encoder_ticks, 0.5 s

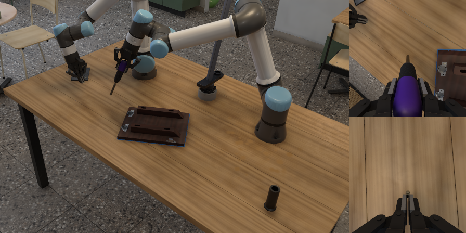R joints -46 3 129 114 80 46, 421 -543 830, -8 33 -94, 99 -5 -10, 2. L joints 52 23 85 131 88 83, 392 -241 1004, 20 -32 -92, -47 80 -38, 32. Camera 1465 943 1866, -63 -50 -59, -64 77 4
1522,2084,3513,3349,2957,2574,2,2641,2315,3018,3543,3045,2994,32

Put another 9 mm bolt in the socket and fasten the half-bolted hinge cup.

1669,2161,3393,3164,2892,2361,0,2661,2350,3110,3888,3032,3022,21
